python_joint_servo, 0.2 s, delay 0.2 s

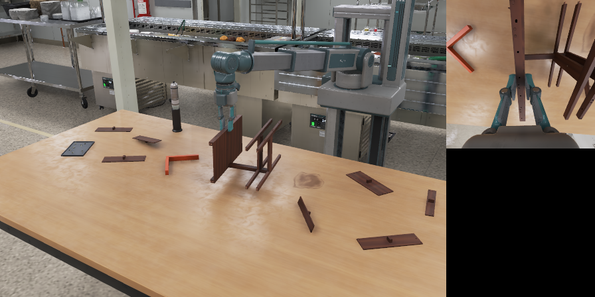R joints 11 99 208 217 0 -100 -22, 908 -160 200, 0 0 -100, -19 98 0, 16. Torso joints 555. Base. Camera 2141 656 763, -76 -51 -40, -55 83 -3
arm.servo_j([0.186, 1.733, 0.208, 0.217, 0.006, -1.738, -0.380])
arm.gripper.move(0.016)
torso.move(0.555)
base.move(0.000, 0.000, 0.000)

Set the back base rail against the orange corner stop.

arm.servo_j([0.199, 1.733, 0.212, 0.221, 0.016, -1.743, 0.267])
arm.gripper.move(0.000)
